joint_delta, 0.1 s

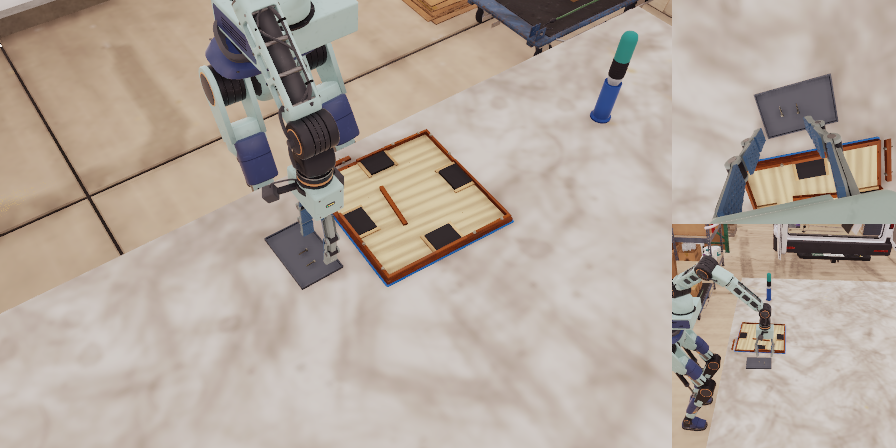R joints 46 51 32 91 -33 48 -91, 527 -229 66, 0 0 -100, -100 1 0, 70. Torso joints 344. Base. Camera 1214 -636 1099, -53 34 -78, 56 83 -1

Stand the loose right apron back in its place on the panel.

R501487503502510509510504 B500500500
